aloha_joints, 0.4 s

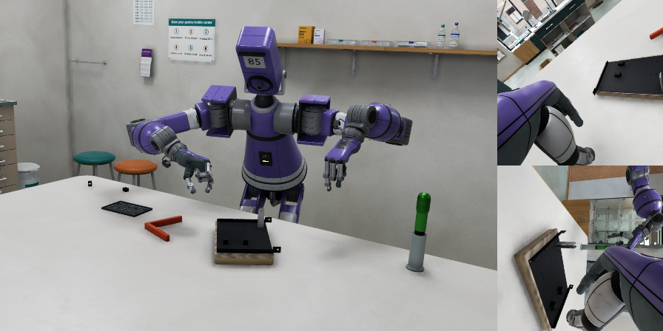R joints 101 54 -68 105 109 -39 -97, 581 -75 903, 70 35 -62, -40 91 7, 15, tips 15 26 124, 16 68 126, 6 43 74, -10 41 66. L joints 120 75 -71 104 90 -67 4, 540 320 953, 0 0 -100, -91 42 0, 21, tips 15 -21 125, 16 -72 126, 6 -43 74, -10 -40 66. Torso joints 308. Base. Camera 1940 431 1324, -94 -25 -23, -26 96 4
[2.090, 1.312, -1.242, 1.817, 1.564, -1.177, 0.075, 0.22, 0.015, -0.021, 0.125, 0.016, -0.072, 0.126, 0.006, -0.043, 0.074, -0.010, -0.040, 0.066, 1.764, 0.940, -1.187, 1.827, 1.901, -0.683, -1.689, 0.15, 0.015, 0.026, 0.124, 0.016, 0.068, 0.126, 0.006, 0.043, 0.074, -0.010, 0.041, 0.066, 0.308, 0.000, 0.000, 0.000]

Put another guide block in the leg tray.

[2.090, 1.314, -1.242, 1.819, 1.565, -1.177, 0.075, 0.23, 0.015, -0.021, 0.125, 0.016, -0.072, 0.126, 0.006, -0.043, 0.074, -0.010, -0.041, 0.065, 1.765, 0.941, -1.187, 1.829, 1.900, -0.682, -1.688, 0.15, 0.015, 0.026, 0.124, 0.016, 0.068, 0.125, 0.006, 0.043, 0.074, -0.010, 0.041, 0.066, 0.308, -0.040, -0.068, 0.031]
